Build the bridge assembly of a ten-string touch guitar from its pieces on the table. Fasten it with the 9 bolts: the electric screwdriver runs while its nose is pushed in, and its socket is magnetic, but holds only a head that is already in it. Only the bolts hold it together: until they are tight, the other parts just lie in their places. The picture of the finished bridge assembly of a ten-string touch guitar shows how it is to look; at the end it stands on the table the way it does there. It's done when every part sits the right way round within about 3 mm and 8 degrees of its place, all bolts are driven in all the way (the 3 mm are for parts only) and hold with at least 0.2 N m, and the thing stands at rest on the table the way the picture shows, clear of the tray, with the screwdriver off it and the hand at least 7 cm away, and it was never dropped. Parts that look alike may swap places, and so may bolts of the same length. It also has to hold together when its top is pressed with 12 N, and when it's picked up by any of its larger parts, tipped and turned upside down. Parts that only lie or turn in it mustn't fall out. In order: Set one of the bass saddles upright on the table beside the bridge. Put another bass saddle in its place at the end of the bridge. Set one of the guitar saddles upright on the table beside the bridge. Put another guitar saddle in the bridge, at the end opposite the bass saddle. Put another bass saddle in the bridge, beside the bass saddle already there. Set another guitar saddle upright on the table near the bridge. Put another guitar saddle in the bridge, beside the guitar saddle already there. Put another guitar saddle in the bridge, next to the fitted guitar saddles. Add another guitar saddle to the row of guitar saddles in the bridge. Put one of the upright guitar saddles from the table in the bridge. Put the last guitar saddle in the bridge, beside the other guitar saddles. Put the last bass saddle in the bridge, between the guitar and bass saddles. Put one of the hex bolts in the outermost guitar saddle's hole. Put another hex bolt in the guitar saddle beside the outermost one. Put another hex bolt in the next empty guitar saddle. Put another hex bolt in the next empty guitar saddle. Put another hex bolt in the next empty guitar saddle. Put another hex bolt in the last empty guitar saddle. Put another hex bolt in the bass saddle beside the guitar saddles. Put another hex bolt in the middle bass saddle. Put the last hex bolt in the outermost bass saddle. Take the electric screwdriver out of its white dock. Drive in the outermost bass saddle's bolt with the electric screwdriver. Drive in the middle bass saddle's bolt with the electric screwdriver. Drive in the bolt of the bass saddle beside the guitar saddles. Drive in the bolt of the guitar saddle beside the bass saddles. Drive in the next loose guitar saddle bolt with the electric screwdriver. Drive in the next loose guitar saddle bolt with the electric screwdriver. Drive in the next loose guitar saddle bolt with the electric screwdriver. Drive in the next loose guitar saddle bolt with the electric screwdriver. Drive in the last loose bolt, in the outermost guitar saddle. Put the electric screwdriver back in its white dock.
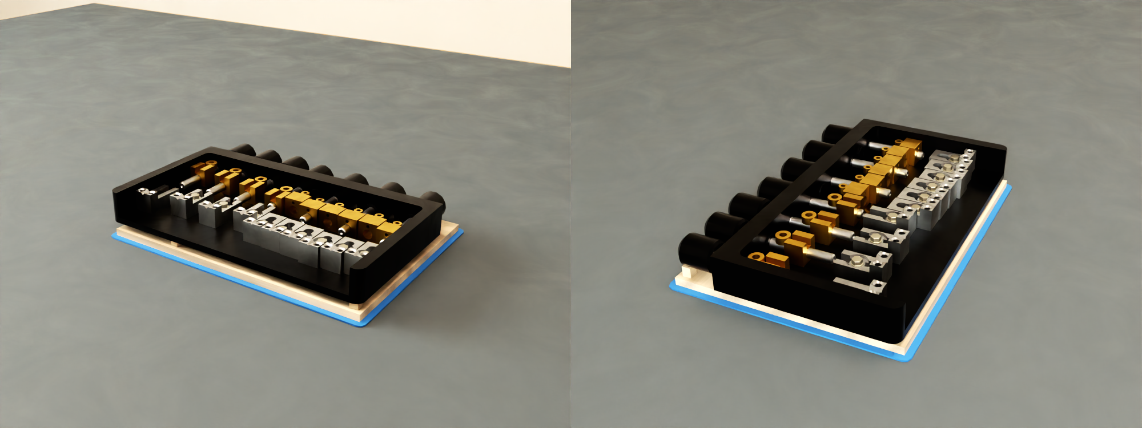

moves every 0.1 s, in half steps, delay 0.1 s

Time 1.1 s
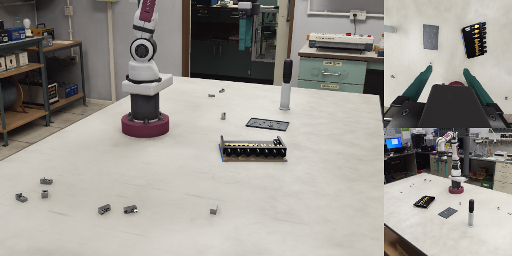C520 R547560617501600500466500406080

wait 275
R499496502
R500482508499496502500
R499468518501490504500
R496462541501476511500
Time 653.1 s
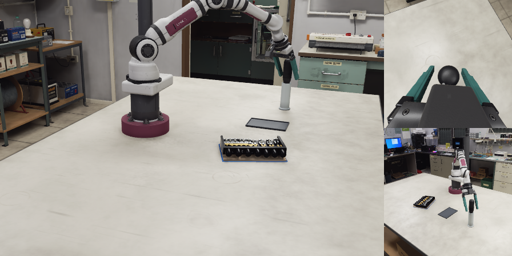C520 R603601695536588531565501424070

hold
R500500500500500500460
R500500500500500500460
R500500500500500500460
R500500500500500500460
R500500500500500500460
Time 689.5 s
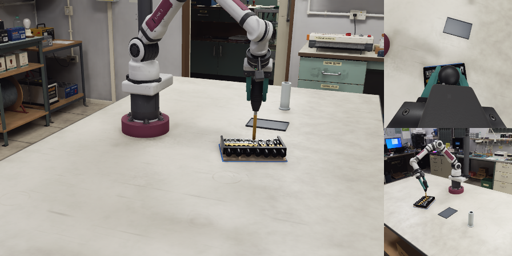C520 R553594581508588546599500483036

R500506500
R501506498
R501504498
R500506500
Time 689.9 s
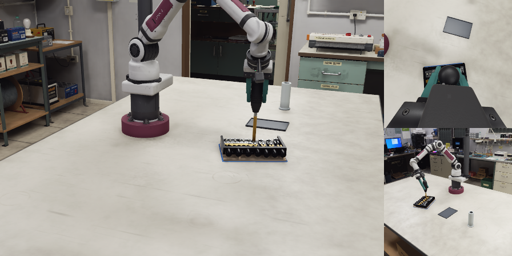C520 R553595581508588546599500483036

hold
hold
hold
hold
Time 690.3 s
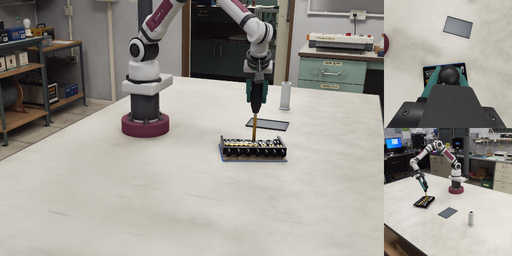C520 R553596581508588546599500483036

hold
hold
hold
hold
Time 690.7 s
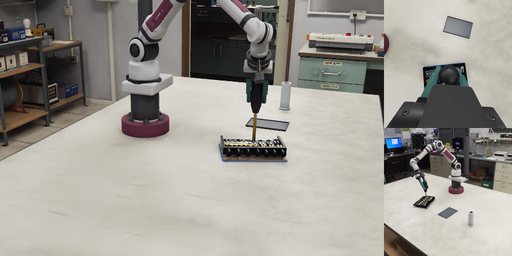C520 R553596581508588546599500483036

hold
hold
hold
hold
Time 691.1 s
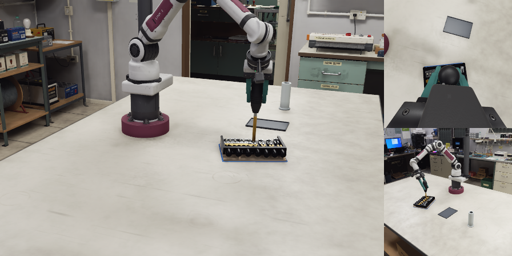C520 R553596581508588546599500483036

R500504500
R500506500
hold
R500506500
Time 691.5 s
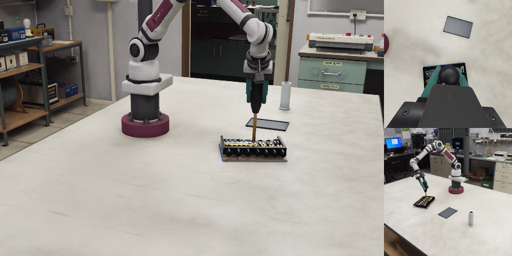C520 R553596581507588546599500483036

hold
R500506500
hold
R500506500
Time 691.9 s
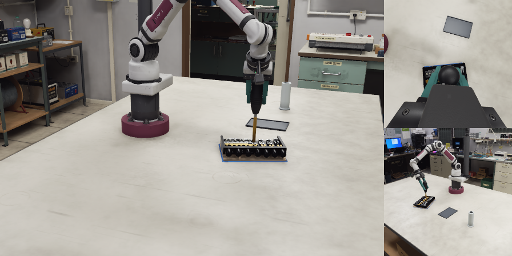C520 R553596581508588546599500483036

hold
R500506500
hold
R499506502
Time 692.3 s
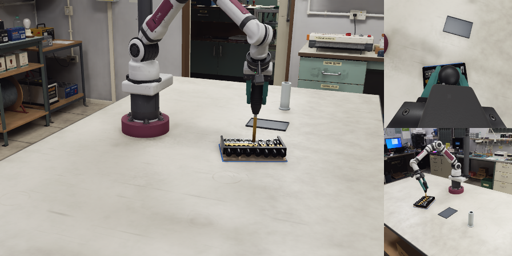C520 R553597581508588547599500483036

hold
R500506500
hold
R500506500
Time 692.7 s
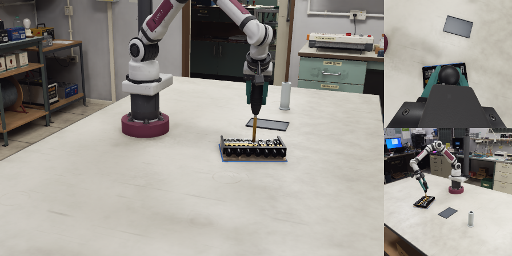C520 R553597581508588547599500483036

hold
R499506502
hold
R500506500
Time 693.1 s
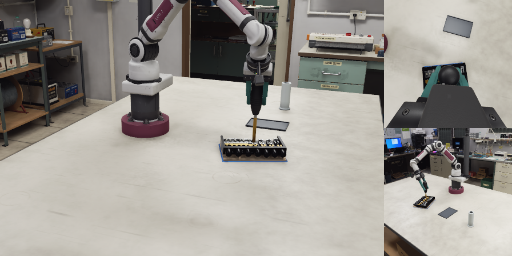C520 R553597581508588546599500483036

R500508500
hold
hold
hold
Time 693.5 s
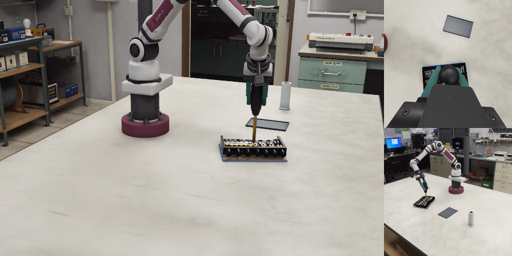C520 R553598581508588546599500483036

R500508500
hold
hold
hold
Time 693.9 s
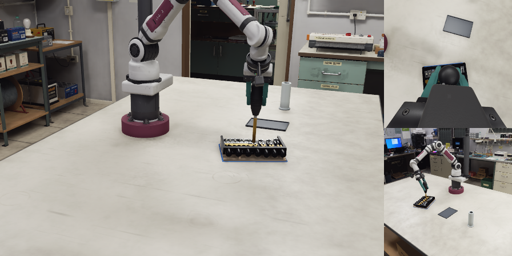C520 R553598581508588547599500483036

R499508502
hold
hold
hold
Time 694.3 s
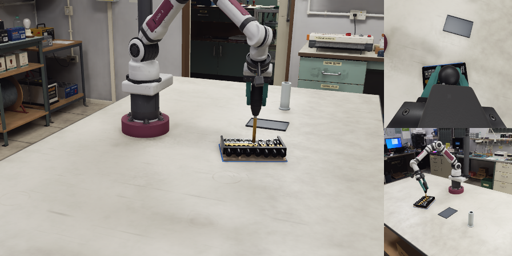C520 R553598581508588546599500483036

hold
hold
hold
hold
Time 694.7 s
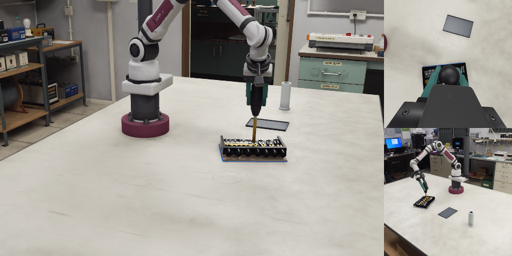C520 R553598581508588546599500483036

R500506500
hold
hold
hold
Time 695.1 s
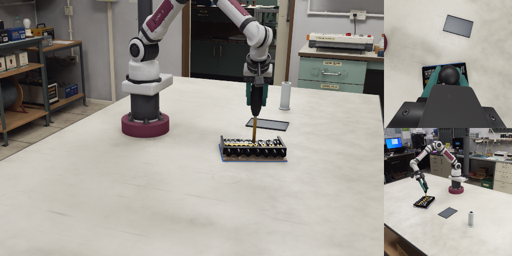C520 R553598581508588546599500483036

hold
hold
hold
R500506500
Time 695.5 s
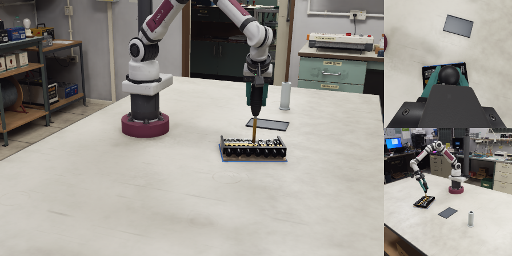C520 R553598581508588546599500483036

R500508500
hold
hold
hold
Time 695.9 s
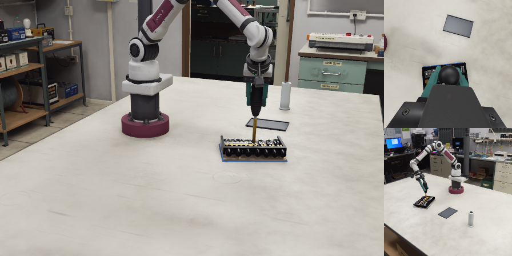C520 R553598581508588547599500483036

hold
hold
hold
hold
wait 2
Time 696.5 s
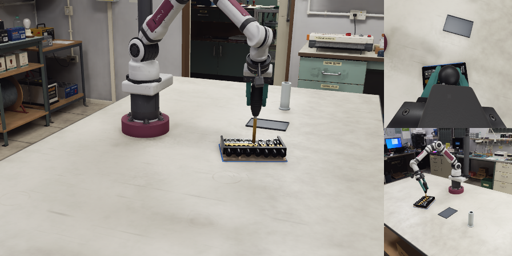C520 R553598581508588547599500483036

hold
hold
hold
hold
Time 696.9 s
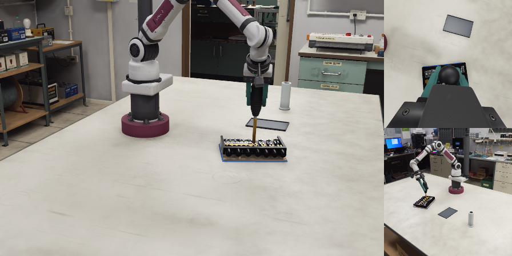C520 R553598581508588547599500483036

hold
hold
hold
hold
hold
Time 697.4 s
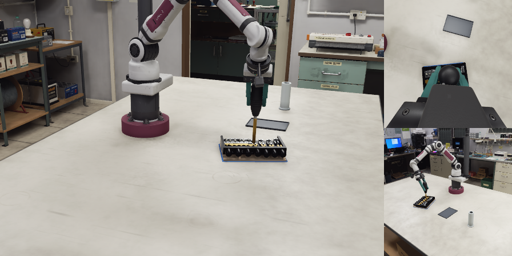C520 R553598581508588547599500483036

hold
hold
hold
hold
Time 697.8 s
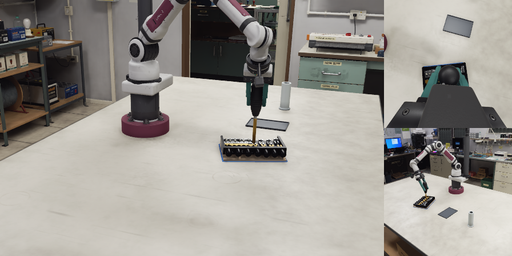C520 R553598581508588547599500483036

hold
hold
hold
hold
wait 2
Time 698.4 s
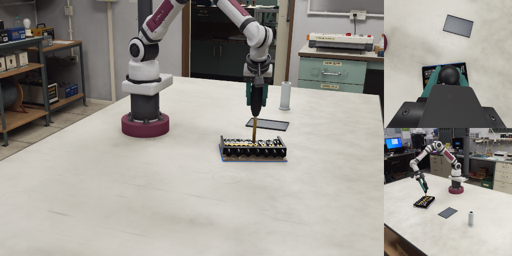C520 R553598581508588547599500483036

hold
hold
hold
hold
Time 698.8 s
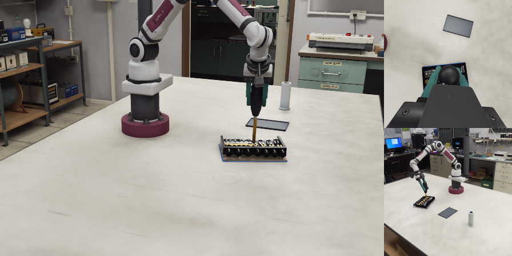C520 R553598581508588547599500483036

hold
hold
hold
hold
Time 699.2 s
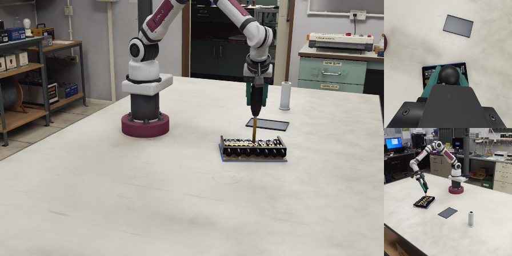C520 R553598581508588547599500483036

hold
hold
hold
hold
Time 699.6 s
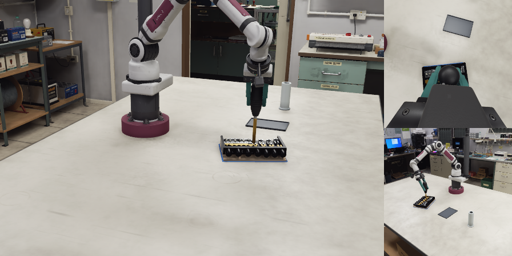C520 R553598581508588547599500483036

R499504502
R500494500
R501486498
R500482500
R500478500
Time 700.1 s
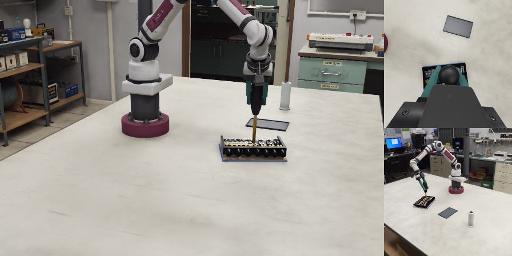C520 R553597581508588547599500483036

R497486503
R492496506
R487498509
R483498509
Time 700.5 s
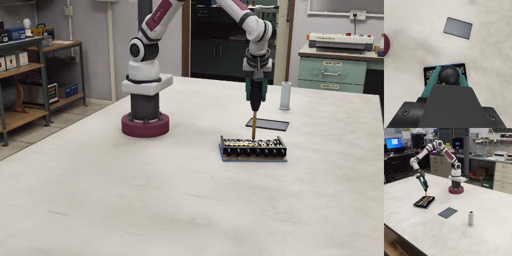C520 R552594581508588546599500483036

R485498508
R490500505
hold
hold
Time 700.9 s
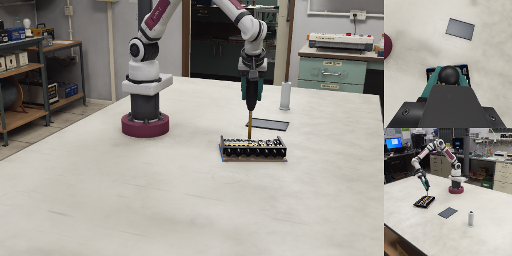C520 R549595583508588546599500483036

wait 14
R500498500
hold
R500500500
R500504500
R500506500
hold
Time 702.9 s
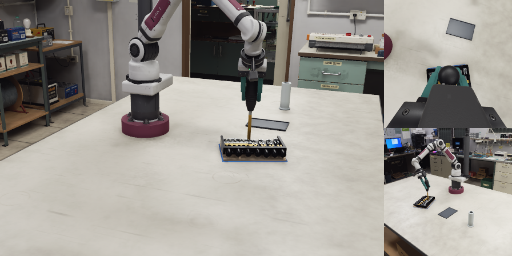C520 R549595583508588546599500483036

hold
hold
hold
hold
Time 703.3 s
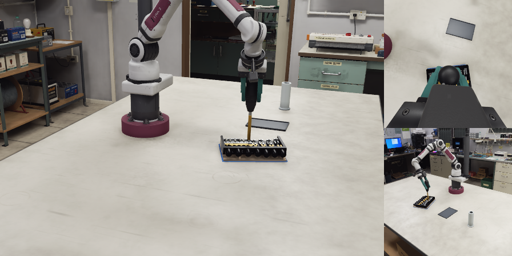C520 R549595583508588547599500483036

hold
hold
hold
hold
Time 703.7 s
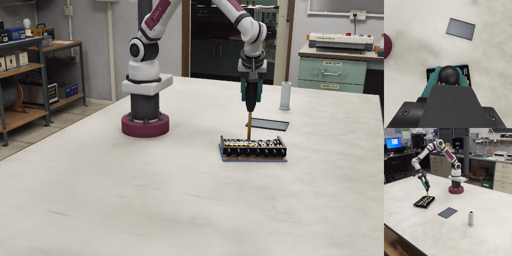C520 R549595583508588547599500483036

hold
R501500498
R501500496
hold
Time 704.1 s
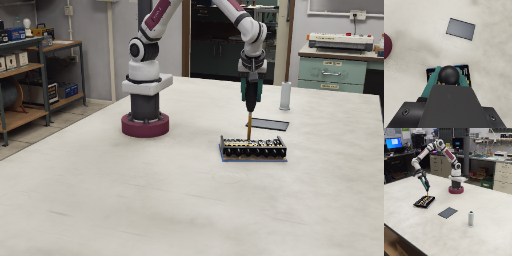C520 R549595583508588547599500483036

hold
hold
hold
hold
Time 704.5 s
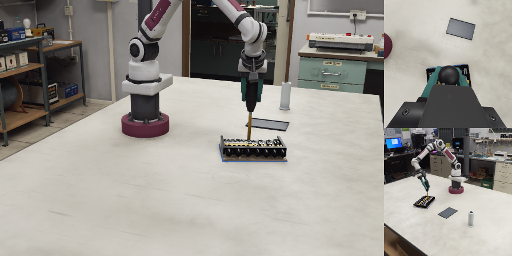C520 R549595583508588547599500483036

hold
hold
hold
hold
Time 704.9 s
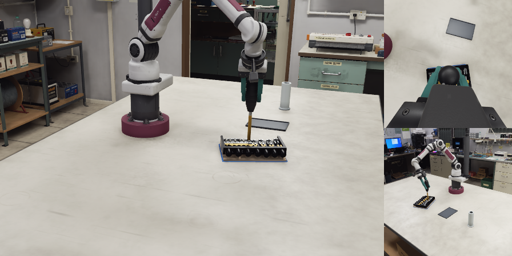C520 R549595583508588547599500483036

hold
R500502500
R500504500
hold
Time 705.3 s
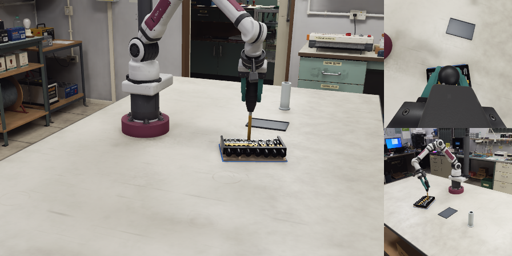C520 R549595583508588547599500483036

R500504500
hold
R500506500
hold
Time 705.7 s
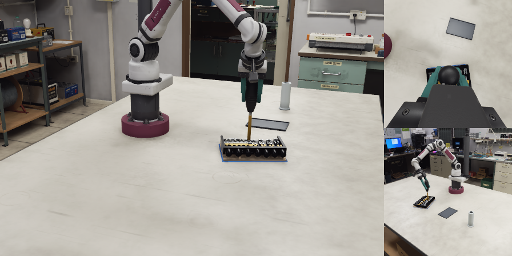C520 R549596583508588547599500483036

hold
hold
hold
hold
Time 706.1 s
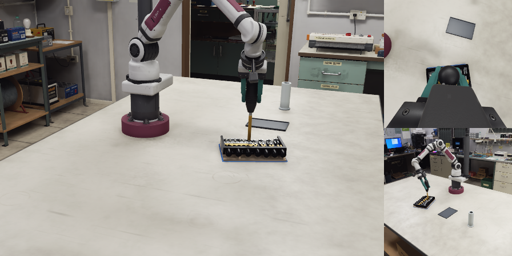C520 R549596583508588546599500483036

hold
hold
hold
hold
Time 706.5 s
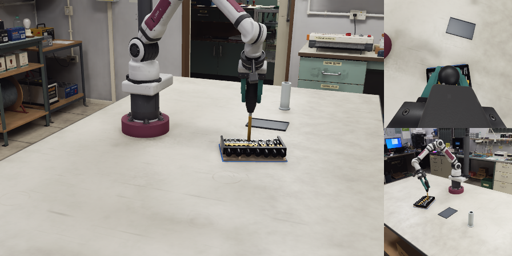C520 R549596583508588546599500483036

hold
hold
hold
hold
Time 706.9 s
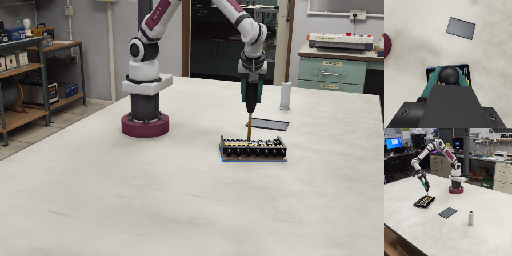C520 R549596583508588546599500483036

R500506500
hold
R500506500
R500506500
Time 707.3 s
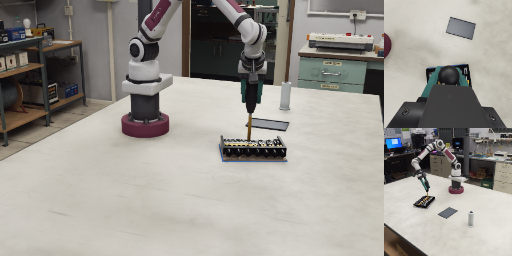C520 R549597583508588546599500483036

R500506500
R500506500
R500508500
hold
